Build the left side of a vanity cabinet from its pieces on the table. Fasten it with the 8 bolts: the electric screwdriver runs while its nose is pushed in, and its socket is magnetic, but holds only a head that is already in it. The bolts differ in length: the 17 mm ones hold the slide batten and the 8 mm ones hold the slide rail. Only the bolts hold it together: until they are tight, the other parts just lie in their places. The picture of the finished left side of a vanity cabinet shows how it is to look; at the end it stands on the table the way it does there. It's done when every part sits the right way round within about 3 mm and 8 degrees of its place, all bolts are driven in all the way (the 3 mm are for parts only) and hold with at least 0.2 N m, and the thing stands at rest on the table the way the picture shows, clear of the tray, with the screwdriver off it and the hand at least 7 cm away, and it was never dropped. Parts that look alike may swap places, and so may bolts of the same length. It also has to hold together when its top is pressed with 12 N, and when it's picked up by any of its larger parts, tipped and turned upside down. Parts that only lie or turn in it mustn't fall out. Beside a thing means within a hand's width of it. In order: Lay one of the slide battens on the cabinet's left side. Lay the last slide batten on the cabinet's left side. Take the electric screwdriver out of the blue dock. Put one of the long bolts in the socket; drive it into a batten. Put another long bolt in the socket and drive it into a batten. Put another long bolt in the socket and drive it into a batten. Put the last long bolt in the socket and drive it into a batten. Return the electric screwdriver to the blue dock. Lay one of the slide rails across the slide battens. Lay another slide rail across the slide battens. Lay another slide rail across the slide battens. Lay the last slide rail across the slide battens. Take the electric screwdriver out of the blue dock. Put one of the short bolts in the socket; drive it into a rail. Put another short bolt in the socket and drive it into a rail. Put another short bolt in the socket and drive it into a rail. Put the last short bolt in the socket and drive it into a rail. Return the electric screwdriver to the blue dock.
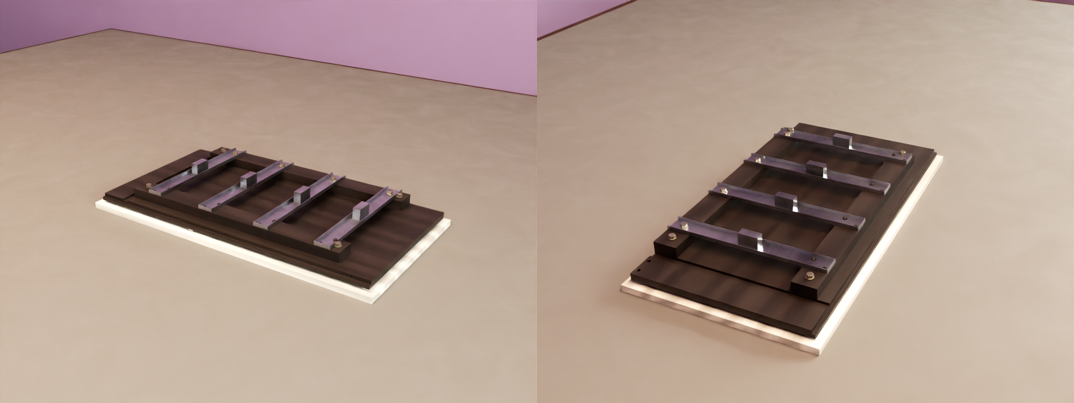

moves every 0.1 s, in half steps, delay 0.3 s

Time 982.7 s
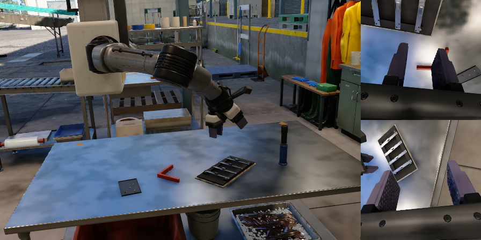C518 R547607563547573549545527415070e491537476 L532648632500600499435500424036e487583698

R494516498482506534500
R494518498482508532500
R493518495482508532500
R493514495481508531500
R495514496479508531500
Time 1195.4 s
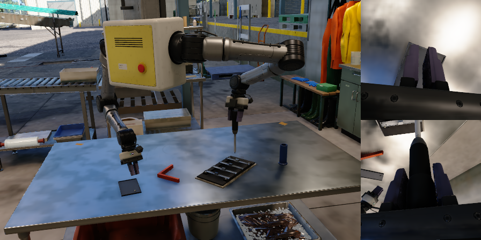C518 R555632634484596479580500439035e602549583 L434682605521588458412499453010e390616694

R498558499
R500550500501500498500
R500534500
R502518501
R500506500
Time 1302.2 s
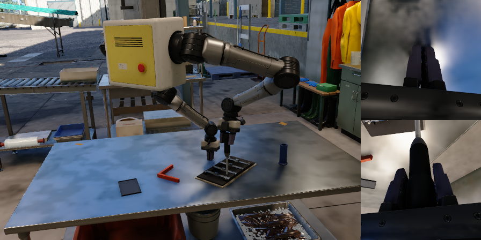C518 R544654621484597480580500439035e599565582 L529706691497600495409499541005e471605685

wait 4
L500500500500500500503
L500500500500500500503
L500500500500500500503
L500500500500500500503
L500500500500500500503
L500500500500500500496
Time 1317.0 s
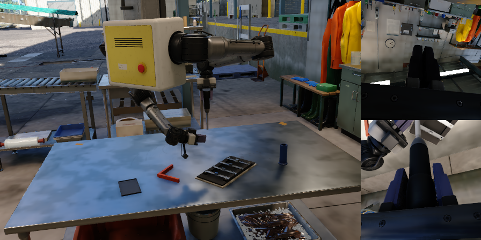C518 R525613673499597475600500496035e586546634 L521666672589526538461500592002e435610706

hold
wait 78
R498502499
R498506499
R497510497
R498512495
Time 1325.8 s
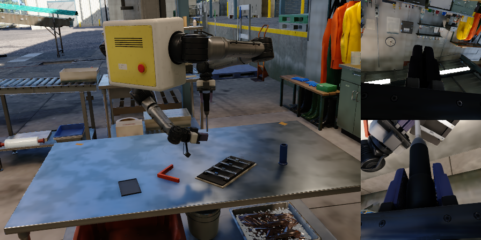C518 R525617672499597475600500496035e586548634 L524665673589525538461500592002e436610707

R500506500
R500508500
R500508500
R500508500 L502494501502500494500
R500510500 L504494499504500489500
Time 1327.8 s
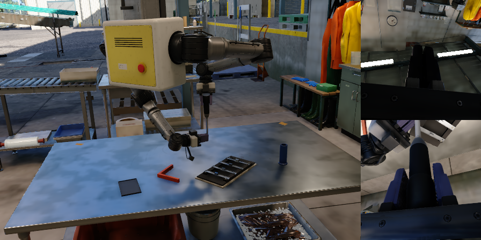C518 R525620672500597474600499496035e585549635 L525665673592505539461501592002e439612702

hold
hold
hold
hold
hold
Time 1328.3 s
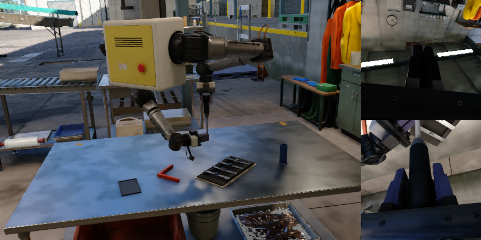C518 R525619672500597475600499496035e585548635 L525665673592505539461501592002e439612702

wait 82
L500500500500500500514
L500500500500500500507
hold
hold
hold
hold
hold
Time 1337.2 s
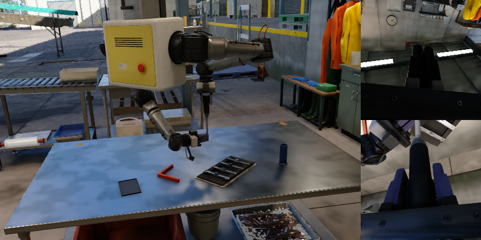C518 R525619672499597475600500496035e585549635 L525665673592505539461501592003e438612702

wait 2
L498500499
L491504497
R500498500 L479508495
R500494500 L467510491
R501490498 L458510500
R504486495500502500500 L448508516
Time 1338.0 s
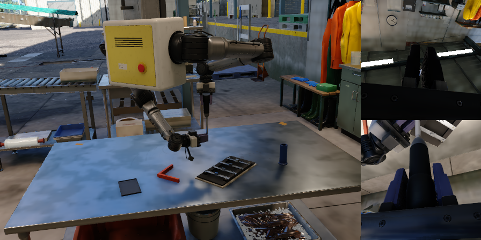C518 R525619672499597475600500496035e585549634 L523665673592505539461501592008e438613702

R509498482500508500500 L438504538
R516516461500514500500 L431500552e449478542
R523532440500520500500 L428498560
R529542430500526500500 L428496562
R530550421500528500500 L425496563e427474534
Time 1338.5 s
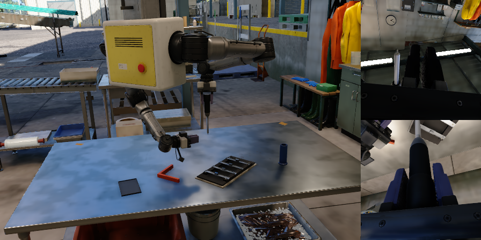C518 R526618668498597475600500492035e587548632 L509667677592505539461501592008e429612705

R530552421500526500500 L425496563
R530552421500526500500 L425496563
R531550424500526500500 L428496566
R531548424500526500500 L426496565
R529548423498528499500e513514415 L424496565e428468513
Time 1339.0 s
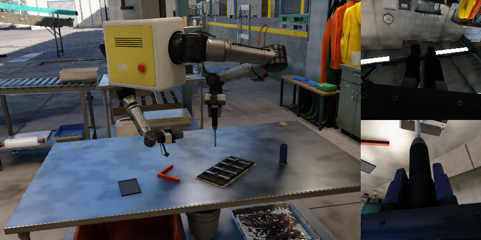C518 R534631648492597477595500468035e595555614 L489666694592505539461501592008e411604716

R528548427498526499500 L428496562
R526546433498524499500 L431496558
R520544448500518500500 L447498547
R514542467500510500500 L463500534
R507532486500506500500 L481500519
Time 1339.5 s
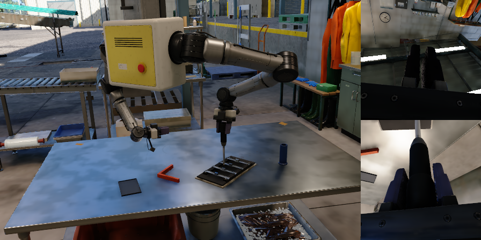C518 R541645628487597479584500446035e600561590 L468665712592505539461501592008e393595721

R503520497
R502508501
hold
L500500500
hold
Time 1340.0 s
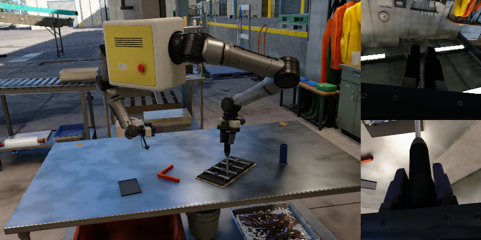C518 R544654621485597480579500439035e599565582 L461665718592505539461501592008e387591723

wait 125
R500500500
R499502497
R497504497
R496508494
R496510494
R498508495
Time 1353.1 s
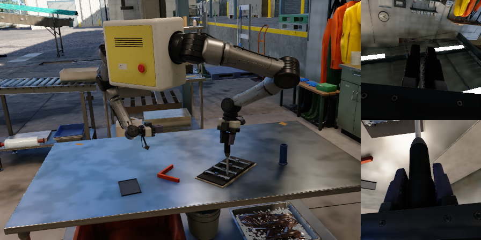C518 R544655621485597480579500439035e599565582 L461665718592505539461501592008e387591722

R499506497
R500506500
R500506500
R500506500e499500508
R500506500
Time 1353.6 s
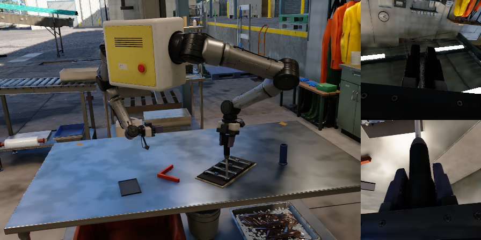C518 R543657620485597480579500439035e598567582 L461665718592505539461501592008e387591722

R501504503
hold
R500504500
hold
hold
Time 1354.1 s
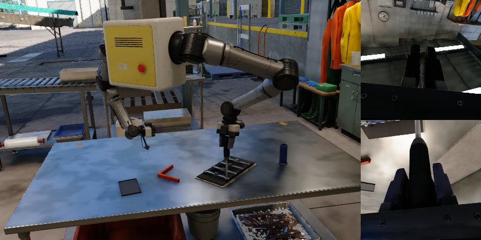C518 R543659620485597480579500439035e598567583 L461665718592505539460501592008e387591722

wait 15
R500504500
R500506500
hold
R500506500
R500506500
hold
R500506500
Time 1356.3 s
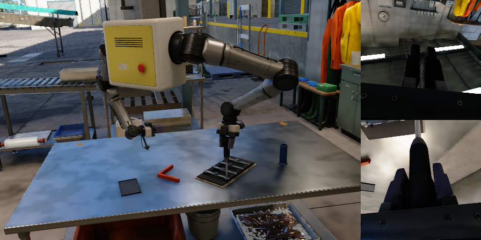C518 R543659620485597480579500439035e598568583 L461665718592505539461501592008e387591722

hold
hold
hold
hold
R501506498
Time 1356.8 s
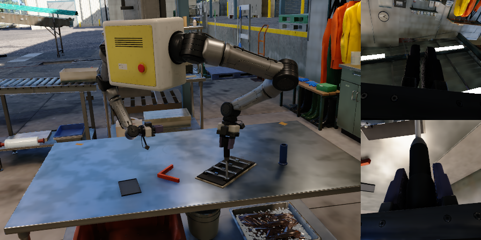C518 R543659620485597480579500439035e598568583 L461665718592505539461501592008e387591722

hold
hold
R500506500500500500500
hold
hold
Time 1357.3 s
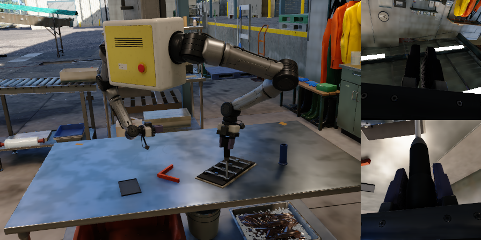C518 R543660620485597480579500439035e598568583 L461665718592505539461501592008e387591722

hold
hold
hold
hold
hold
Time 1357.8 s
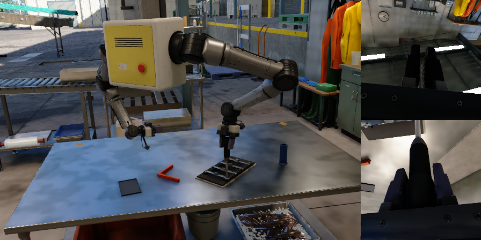C518 R543660620485597480580500439035e598568583 L461665718592505539461501592008e387591722

R501506498
hold
hold
hold
R500506500
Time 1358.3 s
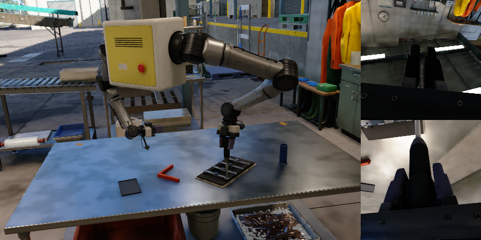C518 R543660620485597480580500439035e598568583 L461665718592505539461501592008e387591722

hold
hold
R498506499
hold
hold
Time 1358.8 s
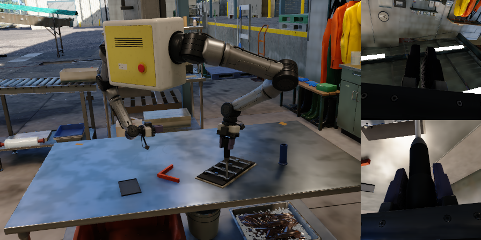C518 R543660620485597480580500439035e598568583 L461665718592505539461501592008e387591722

R501506498
hold
hold
hold
hold
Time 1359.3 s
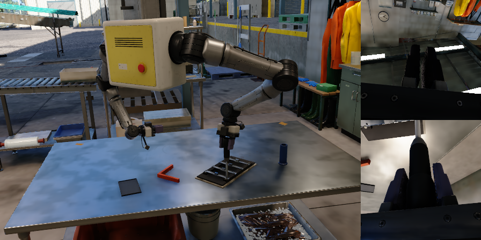C518 R543660620485597480580500440035e598568583 L462665718592505539461501592008e387591722

hold
hold
hold
hold
hold
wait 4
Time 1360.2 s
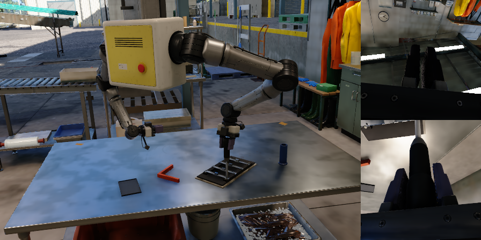C518 R543660620485597480580500439035e598568583 L462665718592505539461501592008e387591722

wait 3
R498504499
R497500501499500497500
R488500509493498491500
R477502517486492485500
R471504522482492479500
R468506525483496477500
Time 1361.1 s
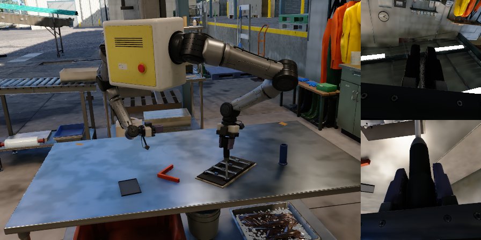C518 R543660621486597479580498440035e598568584 L461665718592505539461501592008e387591722

R467508522483500477500
R469510523483500477500e461530582
R472510520484500480500
R474508519487500483500
R481502512490500486500
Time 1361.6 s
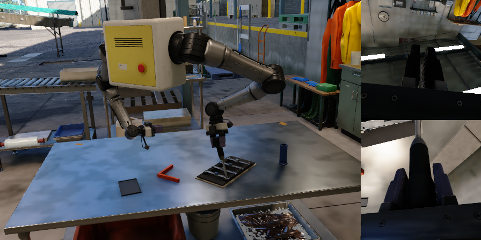C518 R534661627508593463579471445035e591576605 L461665718592505539460501592008e387591722

R488496509
R496490505499502497500
R500484500
R500484500498500499500
hold
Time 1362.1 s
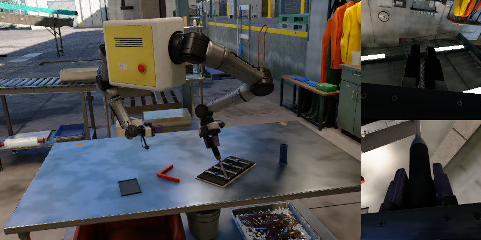C518 R529662631519587454574457449035e583581618 L461665718592505539460501592008e387591722

hold
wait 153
R502498501
R515494501502500501500
R531488502503500503500
R556478505506500508500e537460466
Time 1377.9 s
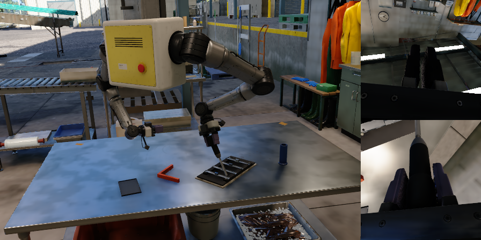C518 R529660631519586454574456449035e583580619 L461665718592505539461501592008e387591722

R576470506507502511500
R591466506509502512500
R593466507509502510500
R592464509509502510500
R593464512509502512500e529444436
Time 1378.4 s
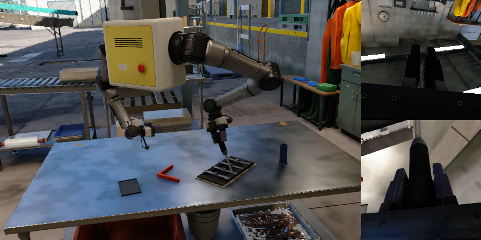C518 R540656632514589457576462447035e591572611 L461665718592505539461501592008e387591723

R595464508509502512500
R595464508511500512500
R593466507511500512500
R594464510509502510500
R594464510509502510500
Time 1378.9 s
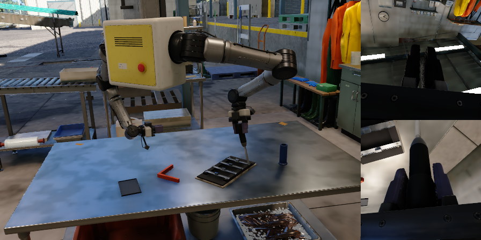C518 R566646634503594465578476443035e600558592 L461665718592505539461501592008e388591722

R594466510509502510500
R592466509509502510500
R586466509509500510500e503480484
R568474507507500509500
R545482505504502506500
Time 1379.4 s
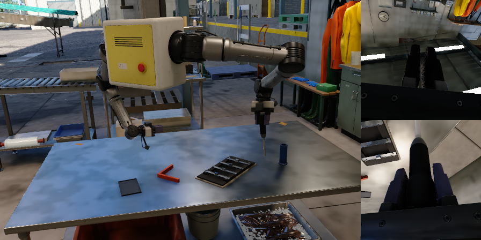C518 R592637636492596474579490440035e602550579 L461665718592505539461501592008e388591722

R522490504
hold
hold
hold
R500498500
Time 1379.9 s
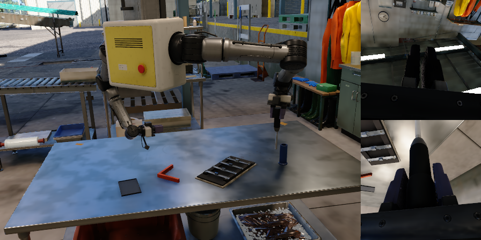C518 R607631638485597480579499439035e603547576 L461665718592505539460501592008e387591723

R500498500502500501500
hold
B505496506
B514486519
B525474533
B532466543
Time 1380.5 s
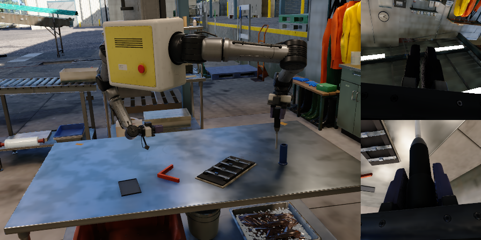C518 R607631638485597480579500439035e603547576 L461665718592505539461501592008e387591723

B533464545
L500500500 B528468540
B518477528
B507490512
hold
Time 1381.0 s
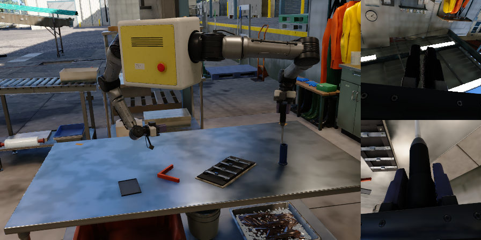C518 R622631659488597479586500449035e624547597 L467665720586505550450501586008e392591716

hold
hold
hold
hold
hold
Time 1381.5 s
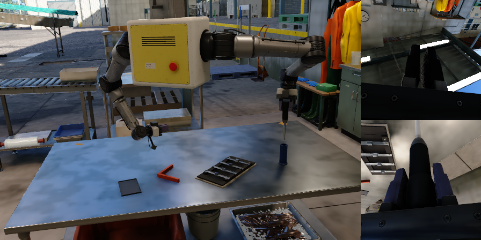C518 R626631667488597478588500453035e632547606 L468665721584505555445501584008e395591713

hold
hold
hold
hold
hold
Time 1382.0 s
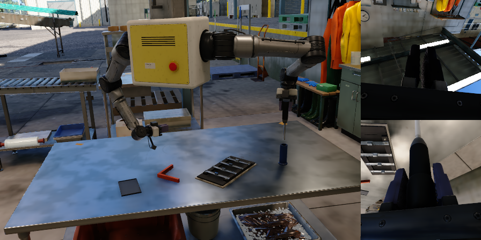C518 R626631667489597478588500453035e632547605 L468665721584505555445501584008e394591713

hold
hold
hold
R499496502
hold
hold
hold
R500498500
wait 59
R500504500
R500510500
R500520500
R500528500
